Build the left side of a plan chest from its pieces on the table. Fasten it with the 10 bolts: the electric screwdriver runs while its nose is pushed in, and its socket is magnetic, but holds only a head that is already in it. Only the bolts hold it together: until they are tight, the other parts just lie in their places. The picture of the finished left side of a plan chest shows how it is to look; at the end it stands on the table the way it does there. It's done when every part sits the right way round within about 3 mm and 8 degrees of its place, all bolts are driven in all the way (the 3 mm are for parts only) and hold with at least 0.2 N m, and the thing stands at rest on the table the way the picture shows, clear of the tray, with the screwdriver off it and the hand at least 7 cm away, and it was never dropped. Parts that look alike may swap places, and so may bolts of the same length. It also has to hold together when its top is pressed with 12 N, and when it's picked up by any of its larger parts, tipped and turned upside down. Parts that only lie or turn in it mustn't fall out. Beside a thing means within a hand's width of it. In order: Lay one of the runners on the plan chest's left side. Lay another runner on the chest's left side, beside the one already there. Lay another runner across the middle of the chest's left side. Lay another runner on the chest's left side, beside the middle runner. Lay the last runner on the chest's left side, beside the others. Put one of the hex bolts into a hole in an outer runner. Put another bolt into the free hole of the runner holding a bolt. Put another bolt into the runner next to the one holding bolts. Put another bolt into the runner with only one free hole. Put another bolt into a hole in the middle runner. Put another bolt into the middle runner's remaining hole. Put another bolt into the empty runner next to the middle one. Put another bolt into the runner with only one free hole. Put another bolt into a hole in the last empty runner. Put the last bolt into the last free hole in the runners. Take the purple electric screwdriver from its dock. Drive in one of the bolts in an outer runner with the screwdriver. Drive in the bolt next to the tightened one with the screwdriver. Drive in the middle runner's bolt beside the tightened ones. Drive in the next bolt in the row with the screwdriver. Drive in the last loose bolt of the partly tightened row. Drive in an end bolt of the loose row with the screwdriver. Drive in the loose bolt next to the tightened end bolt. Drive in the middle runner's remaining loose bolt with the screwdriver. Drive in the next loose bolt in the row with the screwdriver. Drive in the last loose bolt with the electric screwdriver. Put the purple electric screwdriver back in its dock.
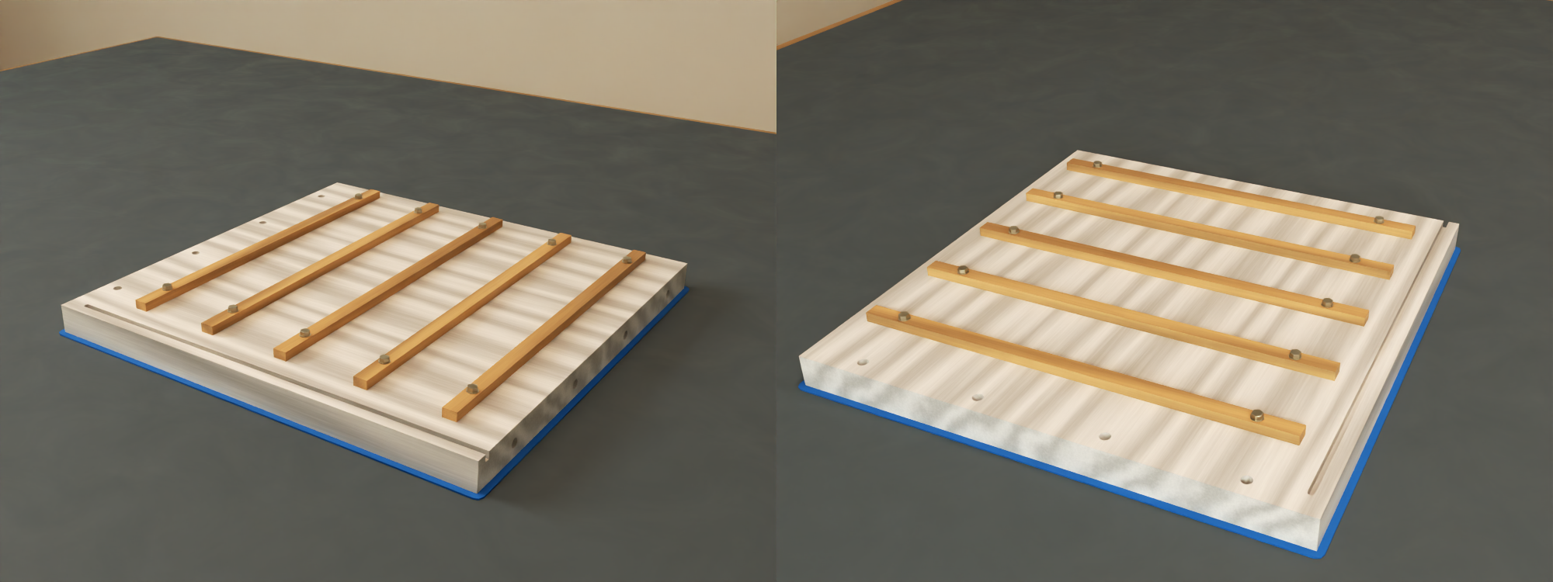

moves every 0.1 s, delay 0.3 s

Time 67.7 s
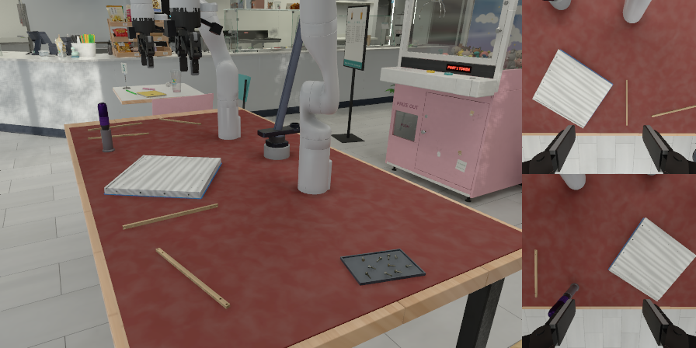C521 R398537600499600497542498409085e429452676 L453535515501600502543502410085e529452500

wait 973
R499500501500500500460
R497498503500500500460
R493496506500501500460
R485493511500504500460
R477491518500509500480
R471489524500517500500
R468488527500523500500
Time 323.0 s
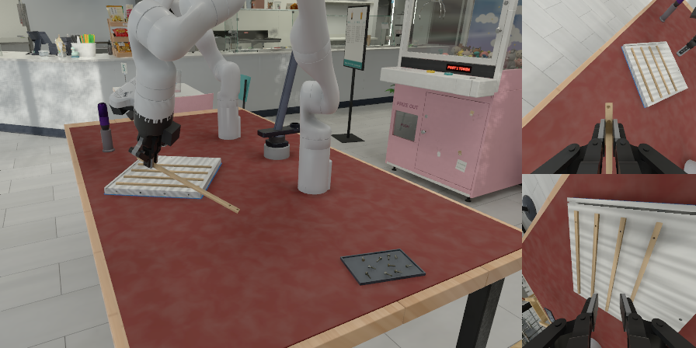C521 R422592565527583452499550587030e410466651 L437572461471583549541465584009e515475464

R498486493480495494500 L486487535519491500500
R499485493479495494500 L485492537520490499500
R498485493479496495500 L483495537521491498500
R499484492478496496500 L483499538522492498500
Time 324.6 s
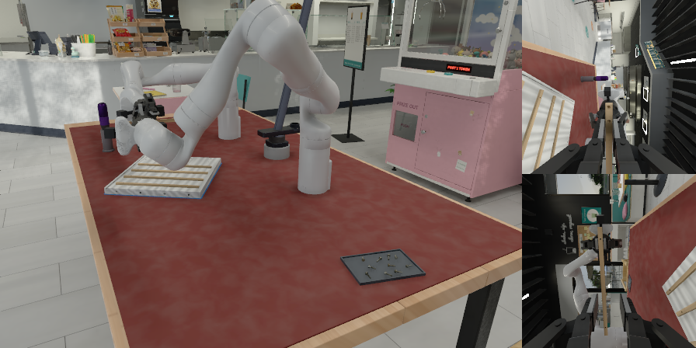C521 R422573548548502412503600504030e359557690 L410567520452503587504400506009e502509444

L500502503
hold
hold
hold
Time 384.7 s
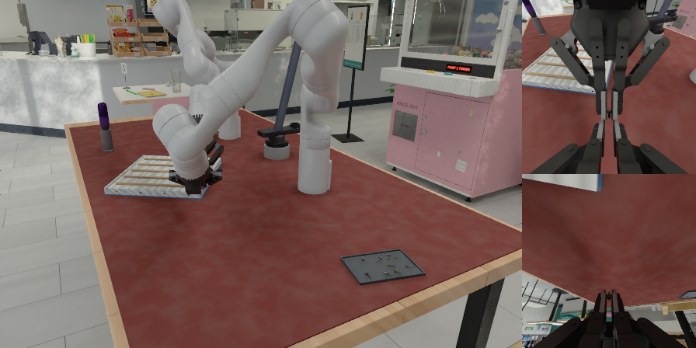C521 R461592487505576435600496502006e426493599 L461600484495563578600504503011e525502440

R489508523514500501500 L531501481495494493500
R488510525517500500500 L536503480493492490500
R488511528520500500500 L540503478491489488500
R488513530521500501500 L543502479490486487500
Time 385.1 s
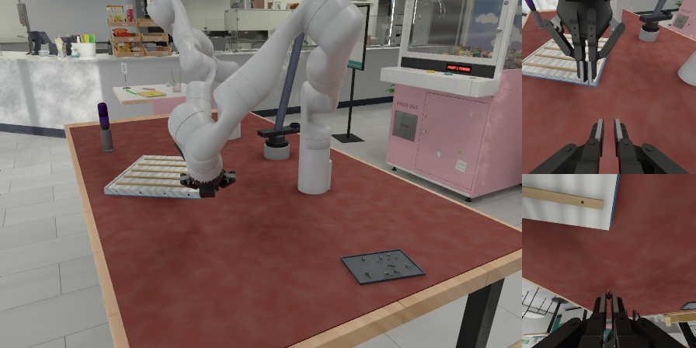C521 R457595498504584446600497501006e419493603 L473599476494566575600499508010e533499441

R490515530520500501500 L545502481489485487500
R490516527517500500500e495519490 L545502481489485487500
R492516523512500500500 L544503480490485488500
R493514515507500500500 L544504479490485489500
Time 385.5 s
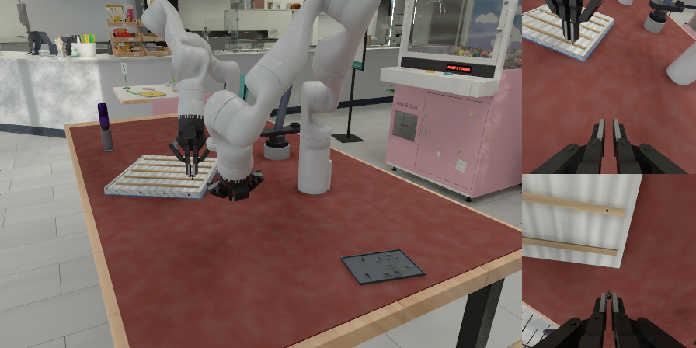C521 R451601509503596471600497500006e415499601 L491601467494577563594484529010e542487449

R498511506 L543505479489484489500
R499506501 L542505480489483490500
L542506481489483491500
R500500500 L542506481489483491500
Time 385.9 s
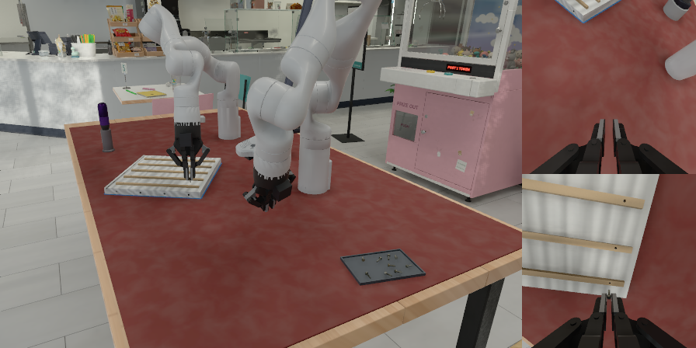C521 R449607516503598483600497500006e413504599 L509603458495587550581475553010e549477458

L543506480489483492500
L544505480488482493500
L544503481488482493500
L544502480489482494500
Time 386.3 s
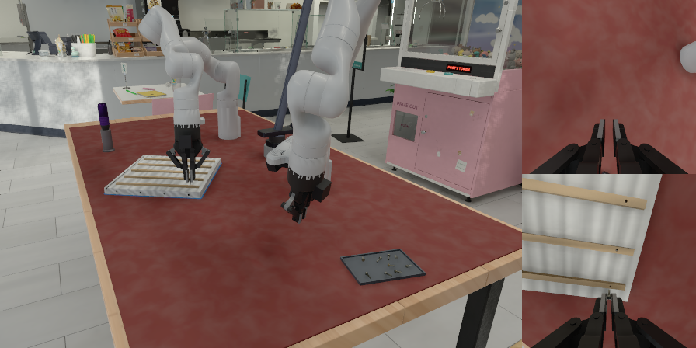C521 R449607516503598483600497500006e413504599 L524606451495593536564475573010e552472464

L545504479489482495500
L545505479489481496500
L543506479488481497500
L543508480489483498500
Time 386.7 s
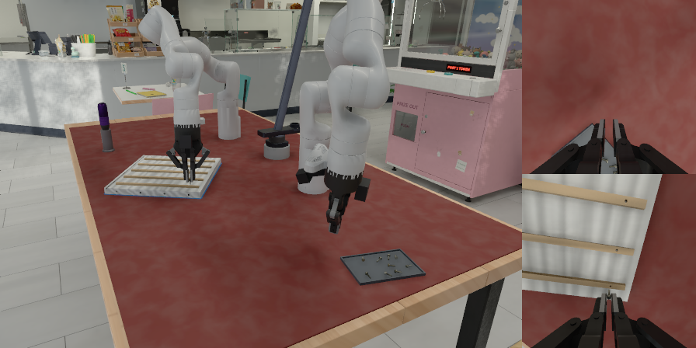C521 R449607516503598483600497500006e413504599 L546608440497598517536485592010e558467472

L541511482490485498500
L535513485493489499500
L526514487
L515513492499498500500
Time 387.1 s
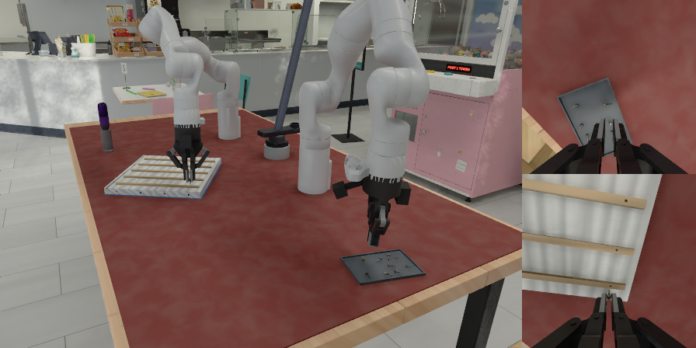C521 R449607516503598483600497500006e413504599 L564612431498600502511499599010e565467475

L505509497
L499505499
hold
hold
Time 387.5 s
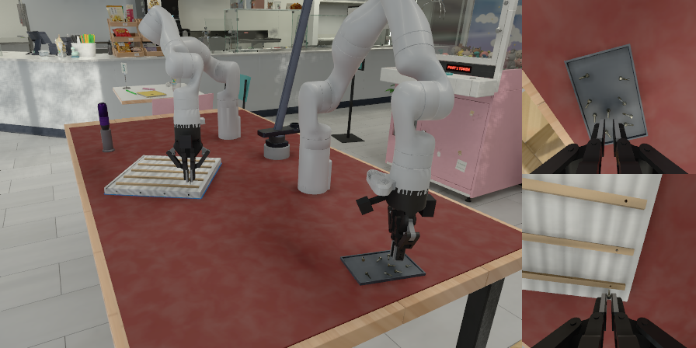C521 R449607516503598483600497500006e413504599 L571617428498600499505501600010e570470472

hold
hold
hold
hold
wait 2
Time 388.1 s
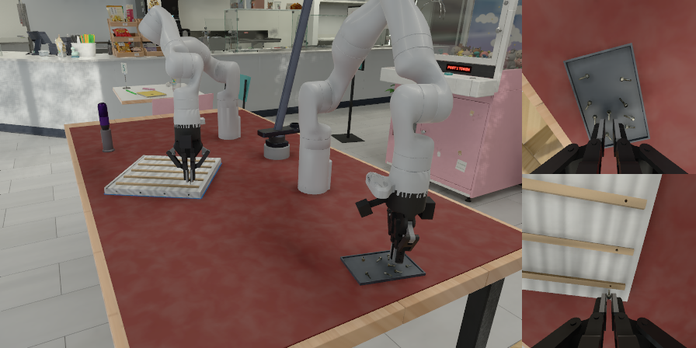C521 R449607516503598483600497500006e413504599 L571618428498600498506502600010e569471471

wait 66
L500500500500501500500
R500500501500500501500 L500501500500502499500
R501500501 L501503500500502499500
R502501502 L501504500500503499500
L501505500500503500500
R500502501 L500505500
L500505500
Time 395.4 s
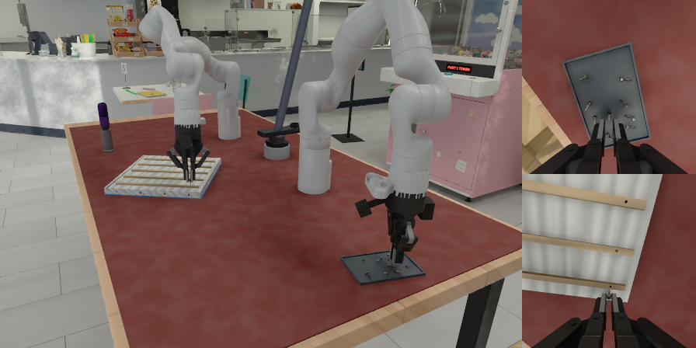C521 R449607516502598483600498500006e414504599 L571618428499600498508502600010e569471471

R500502500 L500504500
L500504500
L500503500
L500502500500500500490
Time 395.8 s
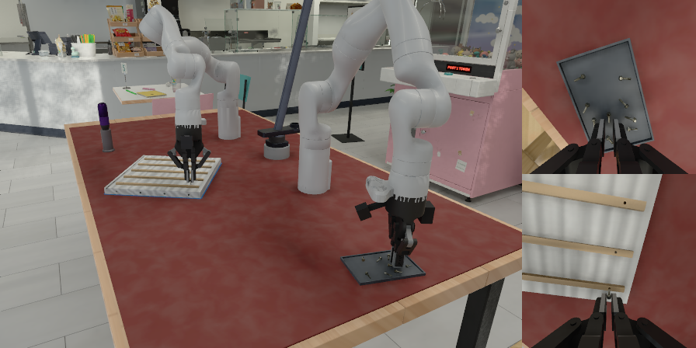C521 R449608516502598483600498500006e414504599 L571620428499600498510502599010e570472469

hold
hold
hold
hold
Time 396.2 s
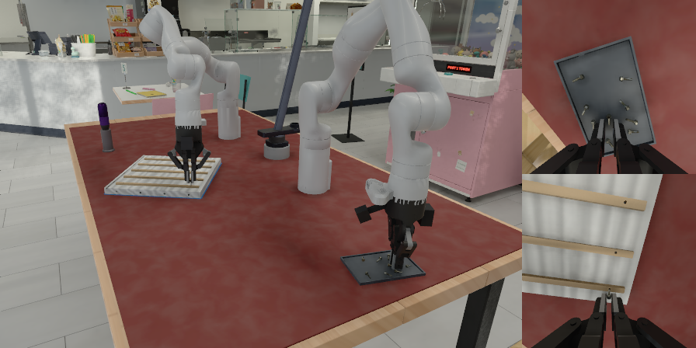C521 R449608516502598483600498500006e414504599 L571621428499600498510502599010e570473469

hold
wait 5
Re512488500 Le502501500
hold
hold
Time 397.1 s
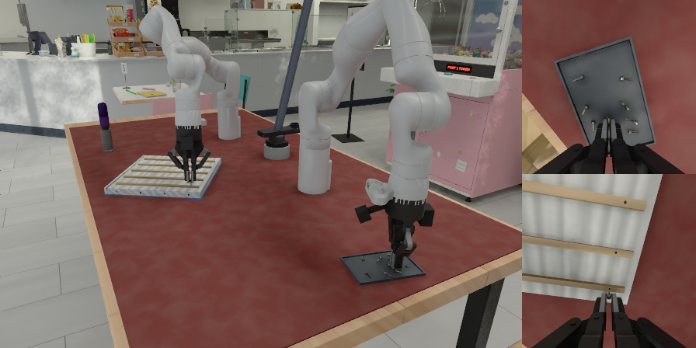C521 R449608516502598483600498500006e414504599 L571621428498600498510502599002e570473469

hold
hold
hold
hold
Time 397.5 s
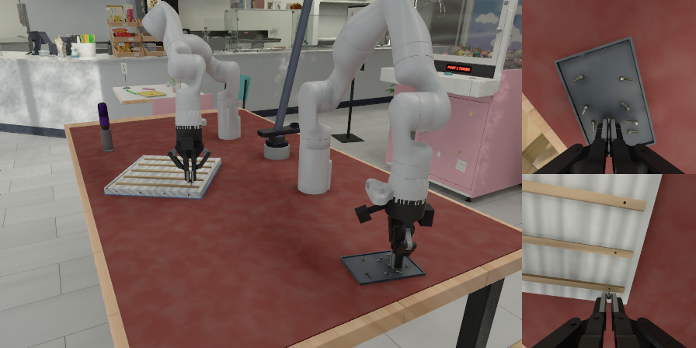C521 R449608516502598483600498500006e417501599 L571621428498600498510502599002e570473469

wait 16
R500500501501500499500
hold
R500501500501500499500
R501503500
hold
R500502500
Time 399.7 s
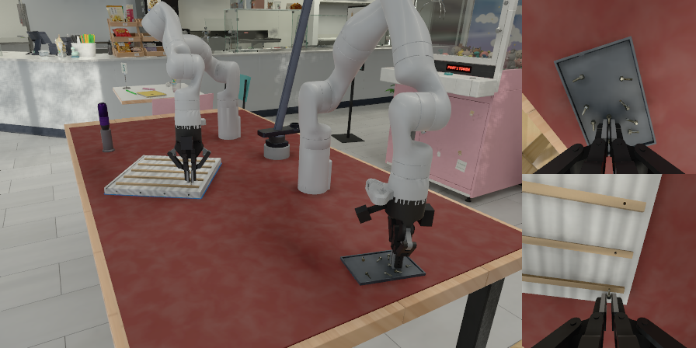C521 R449608517503599484600497500006e416501599 L571621428498600498510502599002e571473469

R500502500
R500503500
R500503500
R500502500
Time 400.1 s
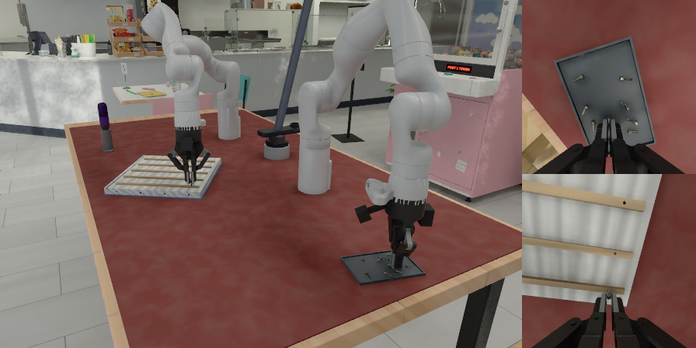C521 R449609517504599484600496500006e416502598 L571621428498600498510502599002e570473469

R500502500
hold
hold
hold
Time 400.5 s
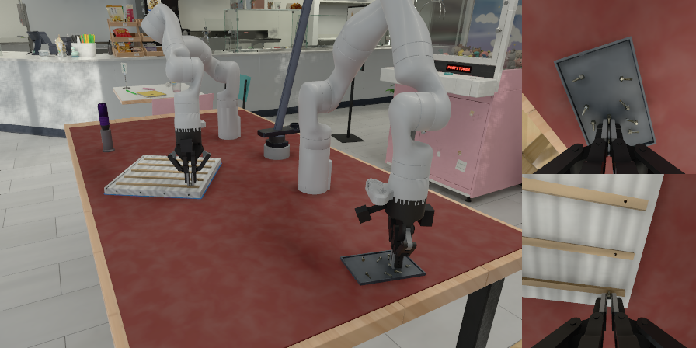C521 R449610517504599484600496500006e416503598 L571621428498600498510502599002e570473469

Re504496500
hold
hold
hold
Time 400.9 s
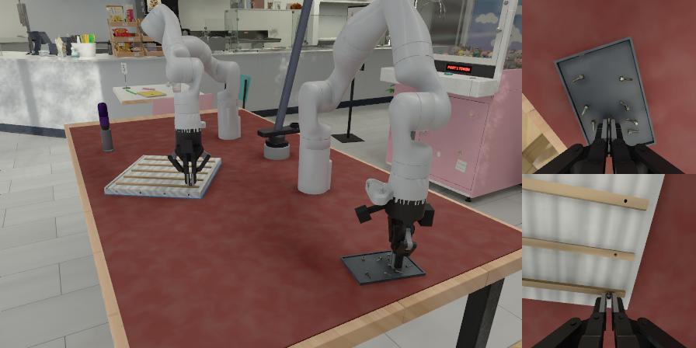C521 R449611517504599484600496500006e417502598 L571621428498600498510502599002e570473469

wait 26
R500500500500500500514 L500499500
R500500500500500500506 L500496500
R500499501 L497490502
R499498501 L489484508
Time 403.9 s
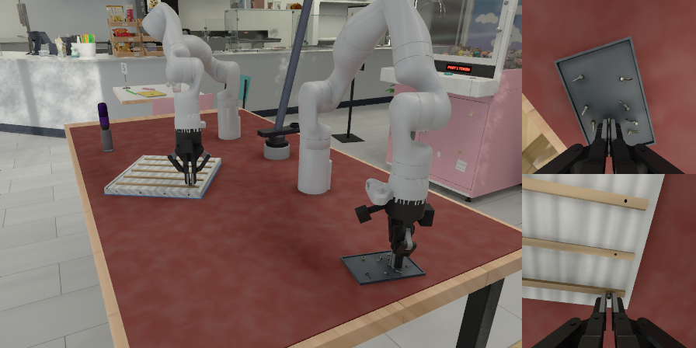C521 R449611517504599484600496500006e417502598 L571621428498600499510502599002e570473469

R501494500 L478481516502502500500
R505487498 L467482522506508500500
R512480496497500500500 L461486526510512501500
R518474493493500500500 L459491529513516502500
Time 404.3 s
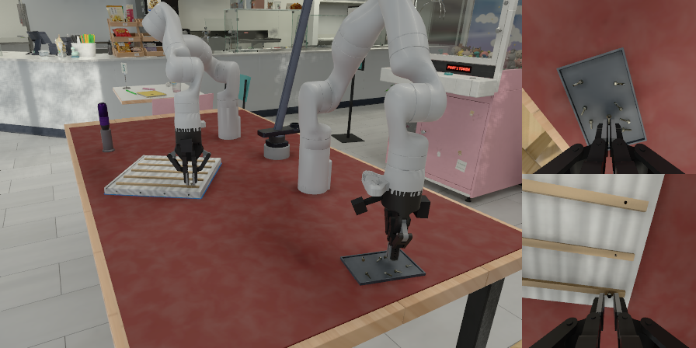C521 R449610517504599484600496500012e417501598 L566616431498600499512501599002e567468474

R524472490490500500500 L460493529514518503500
R527470488488500500500 L460494528515518504500
R528471488487500500500 L461495528515517505500
R526474487487500500500 L461494529515517507500
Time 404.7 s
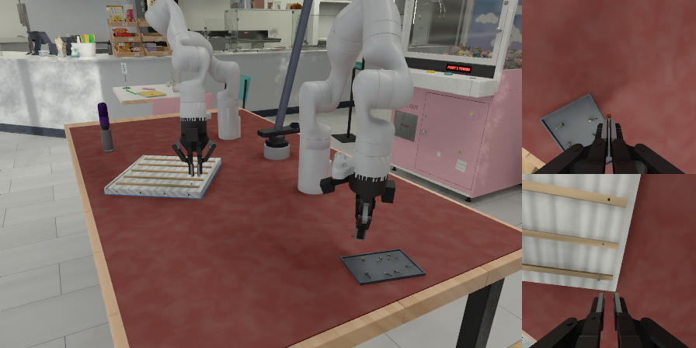C521 R455601515504597477600496500012e419496600 L552611442498599513530488595002e561466475

R526480486489499499500 L461493529515517508500
R521490486493499499500 L461494529515517508500
R514498488497500500500 L461496528515517509500
R507503492 L460497526515516510500
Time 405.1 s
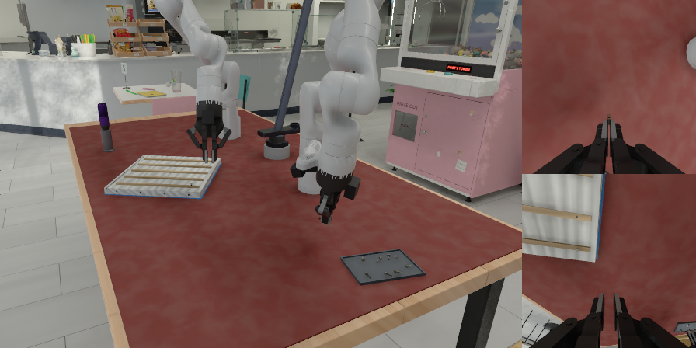C521 R468588509504591459600496502012e428484605 L534607456496593537557472577002e557469468

R502504496 L460497526515515511500
R499503499 L460496527514515512500
L460495528514514512500
L461494528514513513500
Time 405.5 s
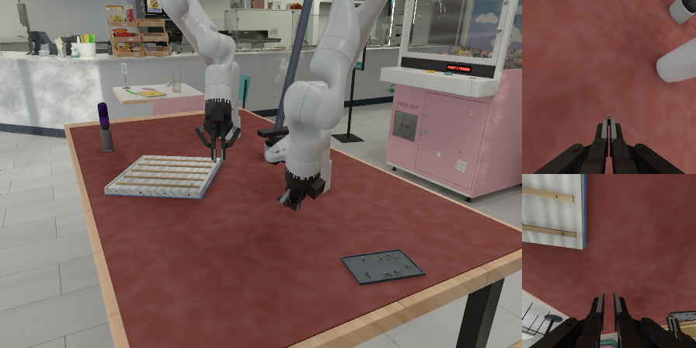C521 R472587505504590456600496502012e431485603 L519605467496584554575467557002e554475461

L463494528514513514500
L463494528514512515500
L461494529514511515500
L462494529514510515500
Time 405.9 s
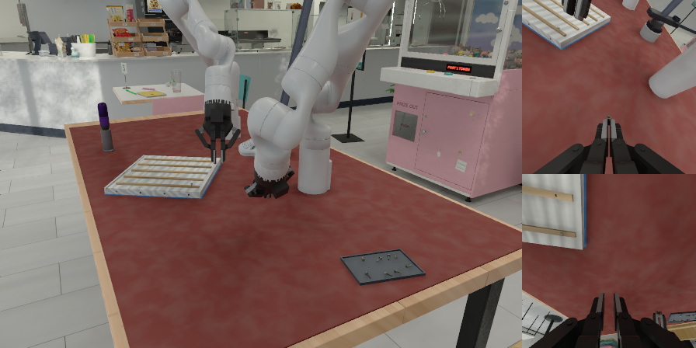C521 R472588505504590456600496502012e431486603 L502601480495569573592475530002e549488449

L463495529514510515500
L463495530513508515500
L464497530511506513500
L469498528506503508500
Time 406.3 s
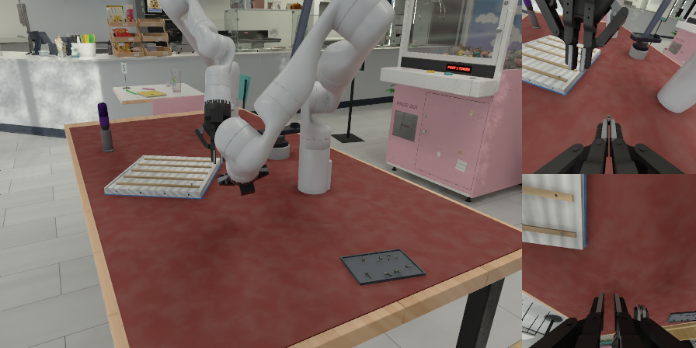C521 R472588505504590456600496502012e431485603 L488599491494553584599490513002e544498441

L477500523503501504500
L487501516
L495502508
hold
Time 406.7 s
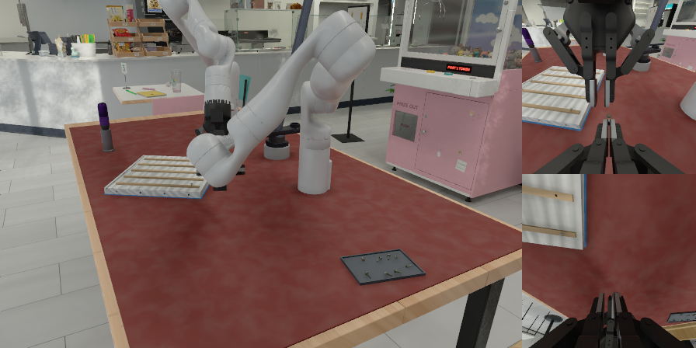C521 R472588505504590456600496502012e431485603 L473597504495541591600504504002e534512434

hold
hold
hold
L500501500
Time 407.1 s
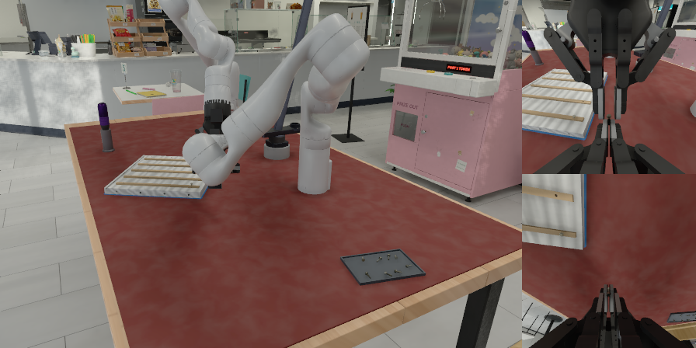C521 R472588505504590456600496502012e430486603 L471598507494540591600505505002e534513434

hold
L500500500
hold
hold
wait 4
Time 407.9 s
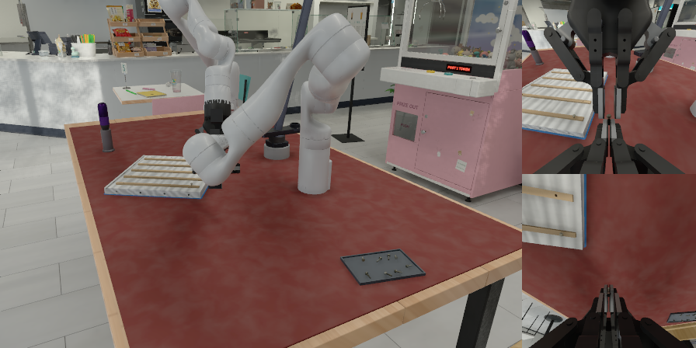C521 R472588505504590456600496502012e431486603 L471598507494540591600505505002e534513434

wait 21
R500500499
hold
R500501498
R500502498
R500503498
R500503498
R500503498
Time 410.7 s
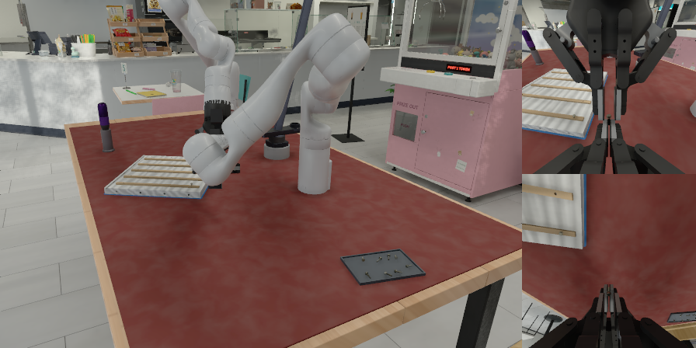C521 R472588504504590456600496502012e431486603 L471598507494540591600505505002e534513434

R500503499
hold
R500501500500500500488
hold
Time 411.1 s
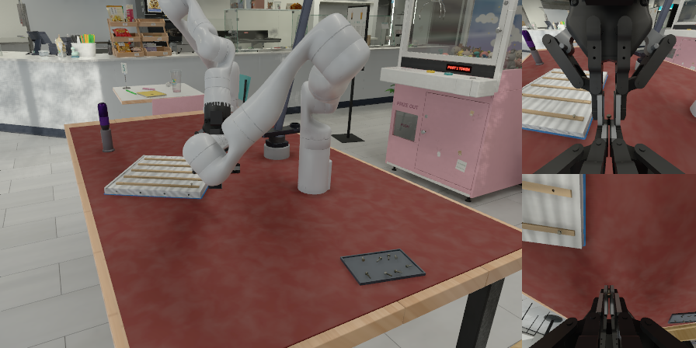C521 R472589504504590456600496502012e431487602 L471598507494540591600505505002e534513434

hold
hold
hold
hold
